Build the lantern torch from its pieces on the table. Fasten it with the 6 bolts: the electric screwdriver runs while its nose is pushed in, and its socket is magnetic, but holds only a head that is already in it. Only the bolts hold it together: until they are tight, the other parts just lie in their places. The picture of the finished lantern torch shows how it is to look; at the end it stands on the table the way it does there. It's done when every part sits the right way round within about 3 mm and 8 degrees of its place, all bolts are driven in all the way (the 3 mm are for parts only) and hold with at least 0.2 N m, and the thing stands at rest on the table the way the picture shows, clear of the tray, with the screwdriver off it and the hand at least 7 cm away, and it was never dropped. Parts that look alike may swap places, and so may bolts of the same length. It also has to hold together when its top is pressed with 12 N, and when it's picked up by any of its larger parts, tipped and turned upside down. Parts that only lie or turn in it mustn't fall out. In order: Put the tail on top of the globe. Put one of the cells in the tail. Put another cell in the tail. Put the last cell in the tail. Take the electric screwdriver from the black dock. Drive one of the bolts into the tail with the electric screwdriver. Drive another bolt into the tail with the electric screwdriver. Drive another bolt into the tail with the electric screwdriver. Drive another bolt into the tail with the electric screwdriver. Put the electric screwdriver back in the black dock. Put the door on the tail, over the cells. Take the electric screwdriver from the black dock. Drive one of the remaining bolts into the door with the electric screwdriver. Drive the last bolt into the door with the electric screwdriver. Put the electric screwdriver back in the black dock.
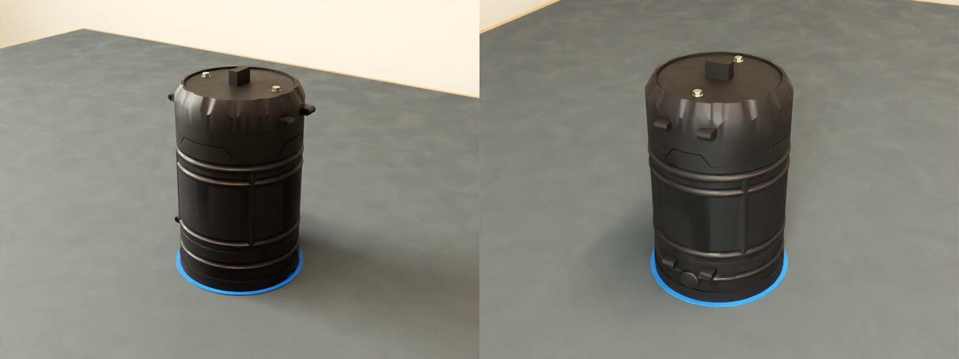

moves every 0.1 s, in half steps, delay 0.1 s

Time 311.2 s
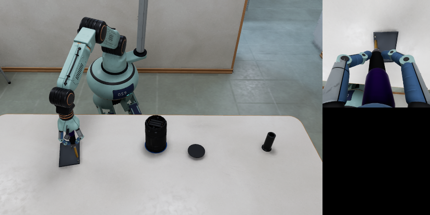C542 R401742465498600499406498533022t500481646i517510646m485510646e424646543

hold
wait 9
R500498502
R498498504498500498500
R496496508494498498500
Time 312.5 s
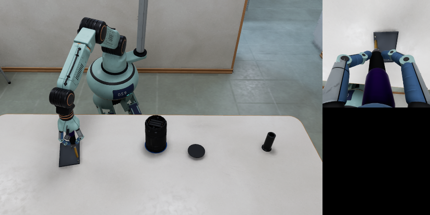C542 R401742465498600500406498533022t500481646i517510646m485510646e424647543

R491496518484496493500
R485498529477494489500
R480502539469492484500
R478506543465490484500
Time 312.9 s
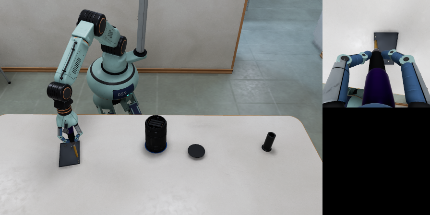C542 R399742469504599486405508529022t500481646i517510646m485510646e423640548

R476508545463490484500
R478512541465490486500
R480516535469492488500
R480520533469492488500
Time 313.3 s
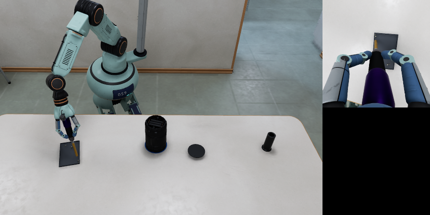C542 R394745478517591461405525518022t500481646i517510646m485510646e419632558

R480522533467492488500
R482526533467492488500
R482530533465492488500
R482532531463492488500
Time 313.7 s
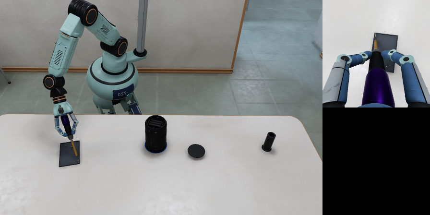C542 R391750484527576441407537504022t500481646i517510646m485510646e412633559

R483534527462492490500
R485534523464492490500
R489530517470494493500
R491526512476496495500
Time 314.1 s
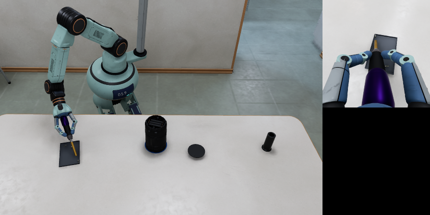C542 R387757489536556425410543489022t500481646i517510646m485510646e399641555

R494520508482498495500
R498512506488498497500i463476466
R500506504
R500502502
